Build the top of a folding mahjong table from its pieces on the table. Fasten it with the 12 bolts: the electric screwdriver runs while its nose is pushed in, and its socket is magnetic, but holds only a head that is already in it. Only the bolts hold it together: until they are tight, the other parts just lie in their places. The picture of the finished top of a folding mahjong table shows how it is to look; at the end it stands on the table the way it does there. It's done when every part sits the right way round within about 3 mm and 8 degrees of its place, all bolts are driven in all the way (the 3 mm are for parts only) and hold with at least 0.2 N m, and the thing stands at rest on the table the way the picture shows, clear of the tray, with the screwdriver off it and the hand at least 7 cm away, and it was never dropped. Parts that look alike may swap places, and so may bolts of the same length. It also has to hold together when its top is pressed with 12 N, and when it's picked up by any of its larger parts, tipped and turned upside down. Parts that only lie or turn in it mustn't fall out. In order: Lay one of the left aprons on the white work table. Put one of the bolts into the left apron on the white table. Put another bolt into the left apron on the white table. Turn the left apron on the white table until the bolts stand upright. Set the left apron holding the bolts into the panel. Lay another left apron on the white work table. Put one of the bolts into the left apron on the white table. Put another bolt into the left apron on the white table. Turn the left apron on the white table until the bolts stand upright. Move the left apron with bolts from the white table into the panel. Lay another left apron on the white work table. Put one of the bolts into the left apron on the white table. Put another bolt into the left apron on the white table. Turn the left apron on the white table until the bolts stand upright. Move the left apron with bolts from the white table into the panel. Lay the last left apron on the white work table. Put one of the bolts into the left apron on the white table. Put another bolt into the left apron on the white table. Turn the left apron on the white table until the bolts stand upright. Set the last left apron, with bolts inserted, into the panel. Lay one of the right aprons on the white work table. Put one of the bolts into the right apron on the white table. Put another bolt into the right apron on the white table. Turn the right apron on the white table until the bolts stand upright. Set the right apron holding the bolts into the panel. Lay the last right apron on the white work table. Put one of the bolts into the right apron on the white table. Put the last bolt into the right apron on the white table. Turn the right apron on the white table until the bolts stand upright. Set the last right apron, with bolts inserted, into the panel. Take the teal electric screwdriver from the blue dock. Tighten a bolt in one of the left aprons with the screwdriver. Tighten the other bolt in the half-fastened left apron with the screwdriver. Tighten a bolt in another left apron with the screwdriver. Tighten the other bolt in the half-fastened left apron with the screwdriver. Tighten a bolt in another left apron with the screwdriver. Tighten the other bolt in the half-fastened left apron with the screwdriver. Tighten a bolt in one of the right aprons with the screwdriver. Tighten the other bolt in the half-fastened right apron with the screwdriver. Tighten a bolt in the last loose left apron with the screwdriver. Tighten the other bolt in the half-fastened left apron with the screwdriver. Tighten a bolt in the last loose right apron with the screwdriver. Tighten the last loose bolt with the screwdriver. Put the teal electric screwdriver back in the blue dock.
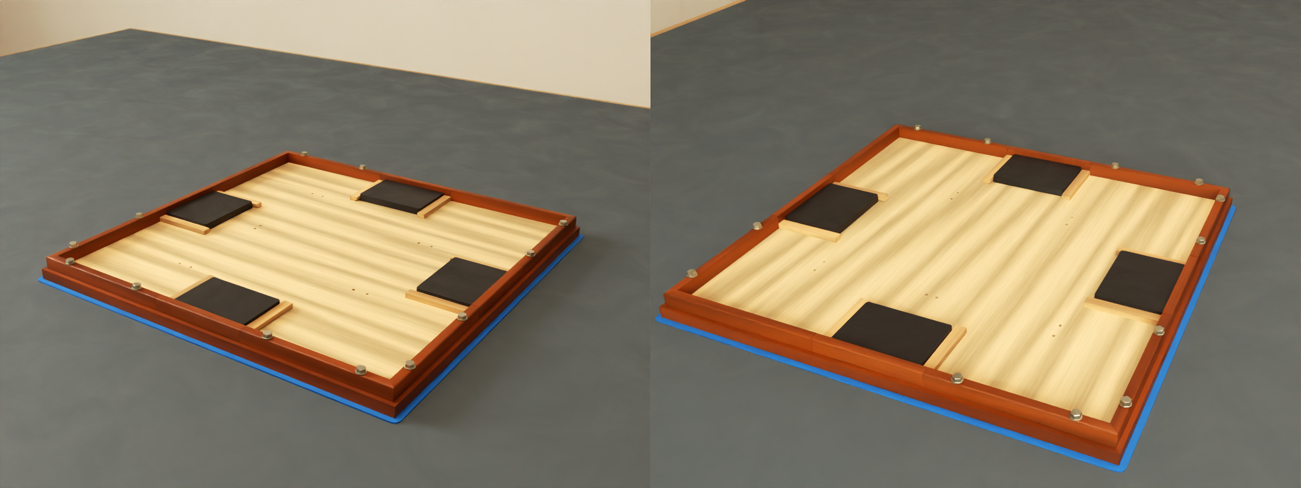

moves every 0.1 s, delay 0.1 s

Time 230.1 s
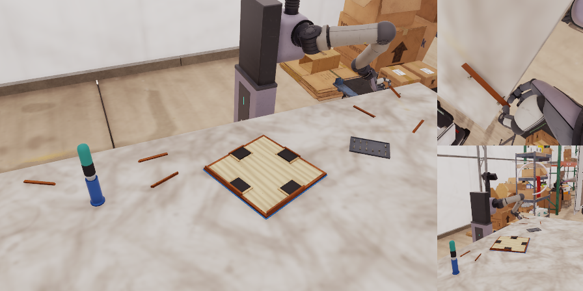C537 R709721668600504495496600499003t515527591i516547589m505538553r492536547e665639627

Rt500497500i500505501
Rt500496500i499509502m500499504r500499504
Rt499497500i498511502m500498506r500498505
Ri498509502m500499506r500498507
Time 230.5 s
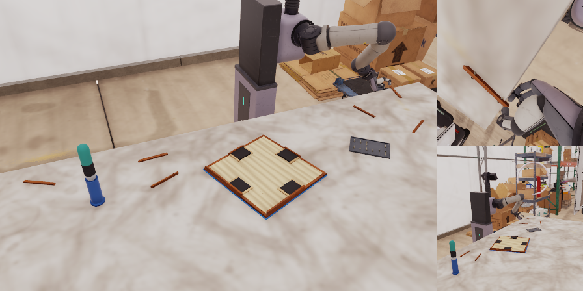C537 R709721668600504495496600499009t515524591i516552590m505537555r492535549e665639627

Ri498506502m500500505
Rm500500504r500500503
Rr500500502
Ri499500500
hold
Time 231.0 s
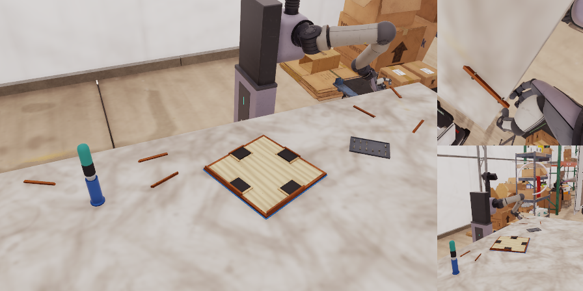C537 R709722668600504495496600499012t514523591i514559592m505536562r492534555e665639627

Ri500498500
hold
Ri500497500
Ri500497499
Ri500497499
hold
hold
Ri500498499
hold
hold
hold
hold
hold
Ri500499500
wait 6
Ri499500501
hold
hold
hold
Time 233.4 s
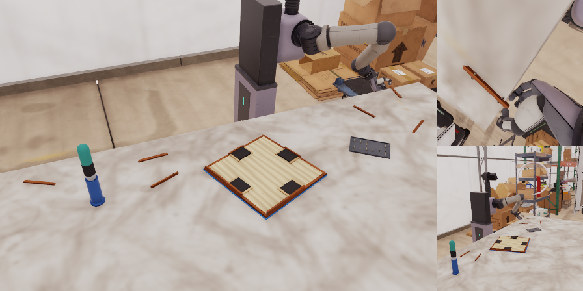C537 R709722668600504495496600499010t514523591i514556591m505536562r492534555e665639627

hold
hold
Ri500500499
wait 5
R496499500
R493499500
R488498501
R484497502500500501500
R484494502500500506500
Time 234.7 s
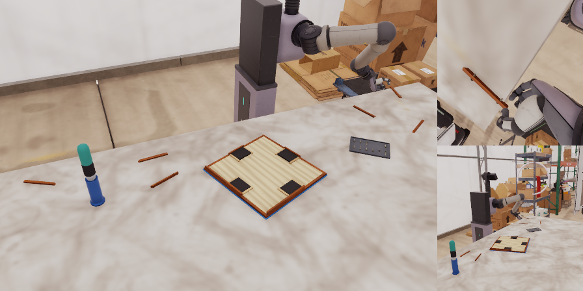C537 R706721668600504495496600499010t514523591i514556591m505536562r492534555e665638627

R486489501501500513500
R492481500502499524500e481470478
R497476500502499533500
R503476500503499538500e476466482
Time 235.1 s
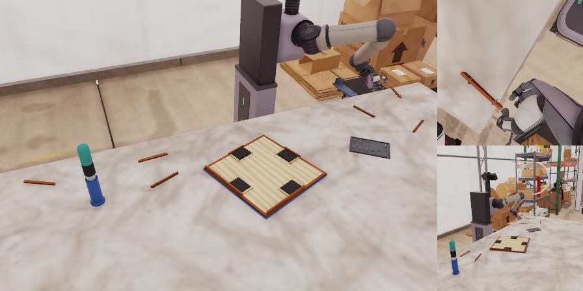C537 R702719668598518496482598499010t514523591i514556591m505536562r492534555e662633623

R508480501503500539500e484479489
R513484502503500540500
R515486502503500541500e505508502
R515488502503500542500
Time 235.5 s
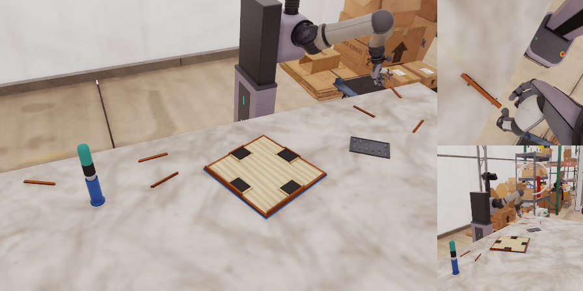C537 R703714667580559496441580500010t514523591i514556591m505536562r492534555e656624619

R513491499503500542500
R512497490503500541500
R511502480503500540500
R510506474502500535500
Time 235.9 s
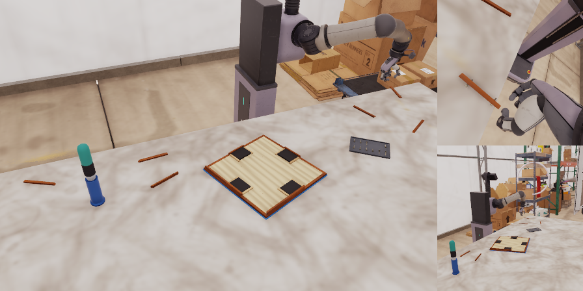C537 R707711667542591498409542502010t514523591i514556591m505536562r492534555e662631624

R509506475502500529500
R506505481501500520500
R503503487500500513500
R501501493500500507500
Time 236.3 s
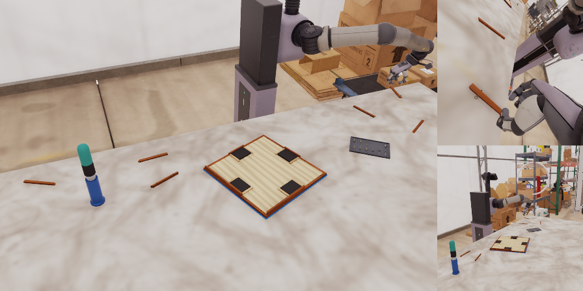C537 R710714658504600501400504502010t514523591i514556591m505536562r492534555e668644634

hold
hold
hold
hold
hold
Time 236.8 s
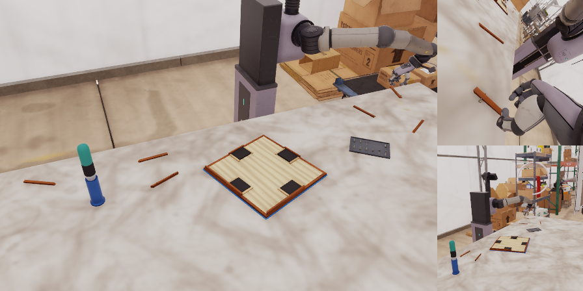C537 R710714657499600501400499502010t514523591i514556591m505536562r492534555e669646636

R499499502
R498500507499498500500
R498503515499496500500
R496506526500494500500
R495508534500492500500
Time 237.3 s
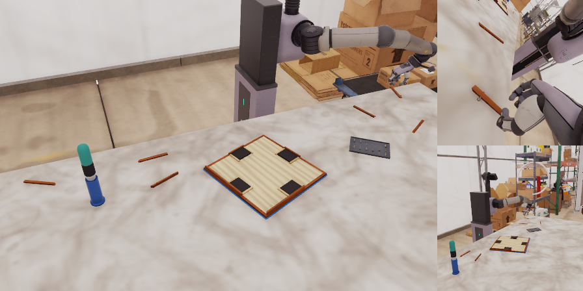C537 R710715659499600500400499500010t514523591i514556591m505536562r492534555e669646637

R495508535500492500500
R495507530500493500500
R497505522500495500500
R497504514
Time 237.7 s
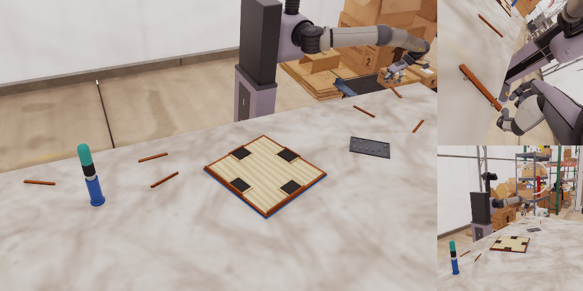C537 R708718670499600500400499491010t514523591i514556591m505536562r492534555e670648645

hold
hold
hold
hold
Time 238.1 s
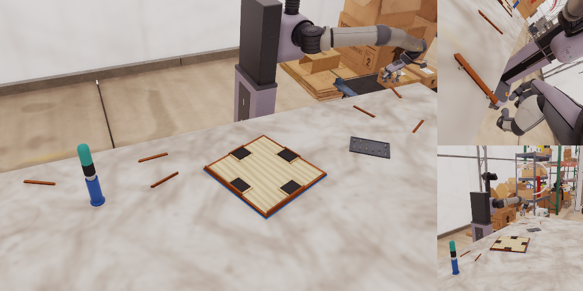C537 R708719673499600500401499488010t514523591i514556591m505536562r492534555e670649648

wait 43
R499497500
R500494500500503499500
R500493498500511499500
R500495496500523500500
R500497493500534500500
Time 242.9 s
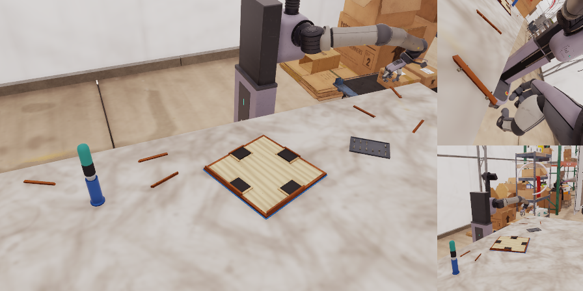C537 R708718673500600500400500496010t514523591i514556591m505536562r492534555e670648645

R500499491500541500500
R500499491500544500500e493496460
R500499491500544500500
R500498491501544500500
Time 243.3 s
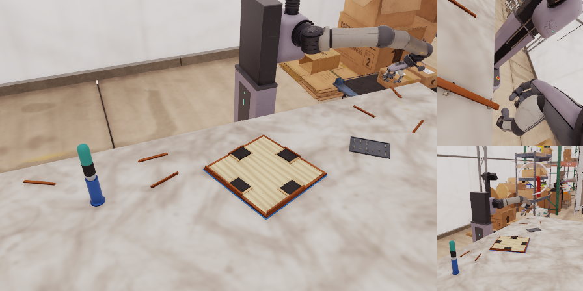C537 R709717670499600500409499542010t514523591i514556591m505536562r492534555e668647633

R500498490500544500500
R500498491500545500500
R500499491500545500500
R500499491501545500500
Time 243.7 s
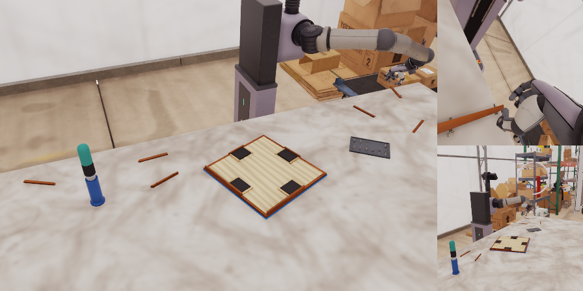C537 R709717667499600500438500579010t514523591i514556591m505536562r492534555e665644622

R500499490501544500500
R500499490500544500500
R500499491500544500500
R500499491500545499500
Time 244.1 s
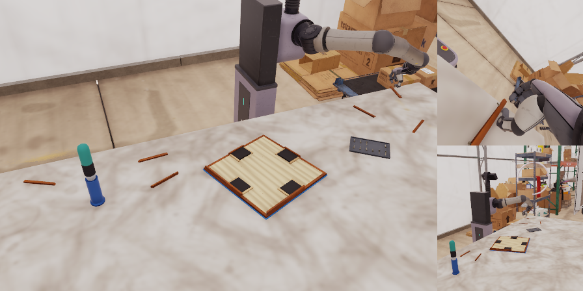C537 R710717662498600500494500600010t514523591i514556591m505536562r492534555e655640607

R500499492500545499500
R500499492500544500500
R500499492500544500500
R501498492500544500500
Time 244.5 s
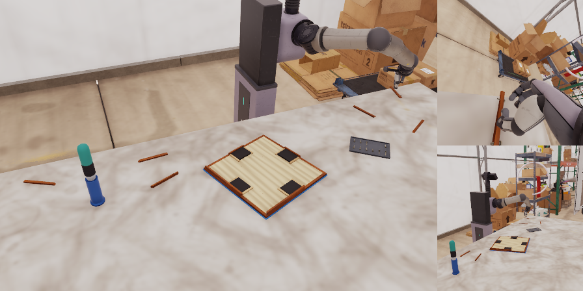C537 R710717659498600500540500592010t514523591i514556591m505536562r492534555e650634603

R501498491500545500500
R501498490500545500500
R502499489500544499500
R501499490499541499500
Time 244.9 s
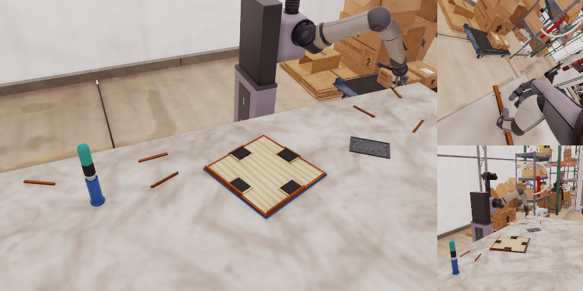C537 R710717656497600501585501553010t514523591i514556591m505536562r492534555e652614622

R501499492499535499500
R501499494499528499500
R500500496499519500500
R500499498500512500500
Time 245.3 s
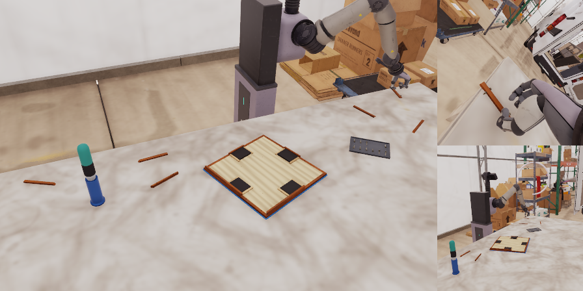C537 R711717652499600501598501517010t514523591i514556591m505536562r492534555e653609637

hold
hold
hold
hold
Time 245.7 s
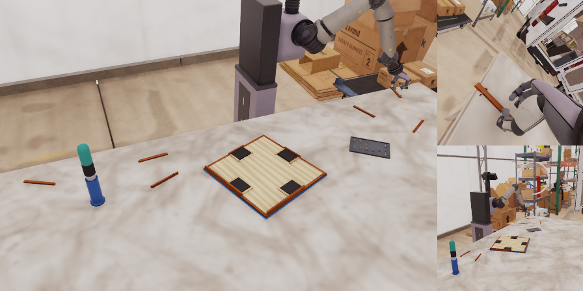C537 R711717652499600501600501507010t514523591i514556591m505536562r492534555e653608642

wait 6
R499501501
R498505505500498500500
R497509508500497500500
R497512508500496500500
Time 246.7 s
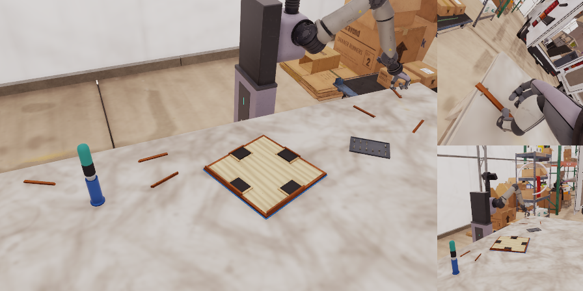C537 R711718652499600501600501507010t514523591i514556591m505536562r492534555e653609643

R498513506
R499511503
R499507501
hold
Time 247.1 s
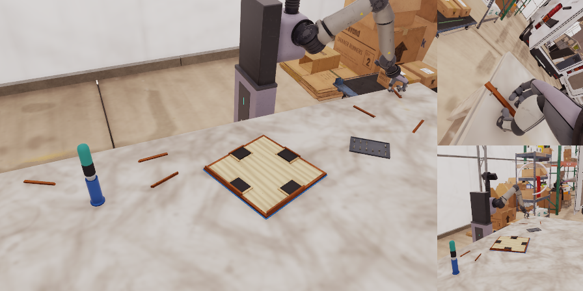C537 R710723654499600501599501511010t514523591i514556591m505536562r492534555e656612643

R500501501
hold
hold
hold
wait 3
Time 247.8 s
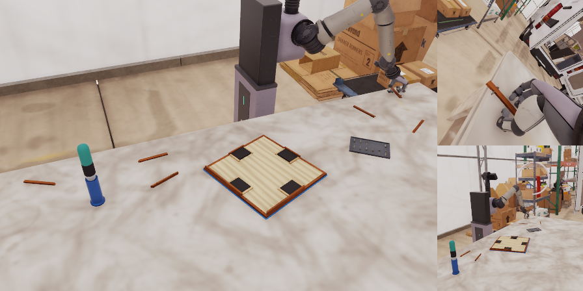C537 R710723654499600501599501511010t514523590i514555591m505536562r492534555e656612643

R499501500
Rt501502500i500499501
R499501500499500500500i500499500
Rt501504499i501496499m500500499r500500499
R500501501t500507498i501494497m500500497r500500497
hold
Rt500505499i500496499m500500497r500500497
